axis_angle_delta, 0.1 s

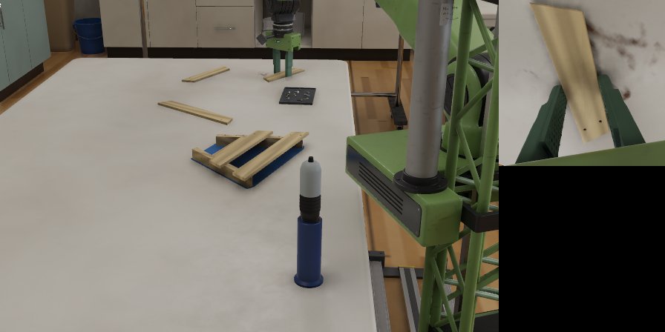R 1083 55 763, 0 0 -100, 87 49 0, 38. Base. Camera -998 750 1381, 89 -25 -39, -27 -96 -2

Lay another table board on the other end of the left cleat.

position: -0.1 0.0 0.4; rotation: -0.27 -0.91 -0.30 0.1; gripper: 3.2
